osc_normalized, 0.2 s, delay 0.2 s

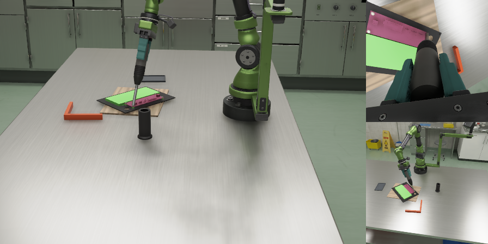R 378 -49 186, 17 34 -92, 12 92 36, 37. Camera 156 1829 712, 4 -92 -38, -100 -4 1

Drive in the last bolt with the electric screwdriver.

[-0.003, -0.012, 0.008, 0.010, -0.008, 0.000, 0.40]
